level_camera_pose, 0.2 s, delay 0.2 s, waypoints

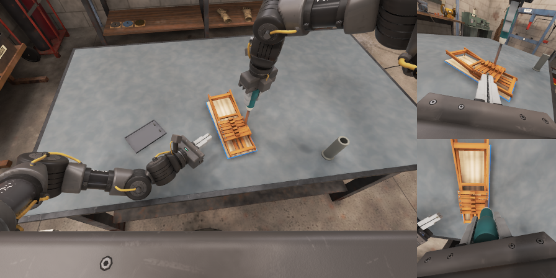R 153 507 482, 0 100 1, 86 0 51, 35. L -3 609 385, 70 18 70, 71 0 -71, 2. Base. Head 0 58. Camera 691, 0 85 53, 100 0 0
R538627371500600501586500551035 L499652346570518570571500429002 B500500500 E500500

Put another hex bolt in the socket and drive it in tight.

R538627370499600501586500551000 L499652346570518570571500429000 E498500
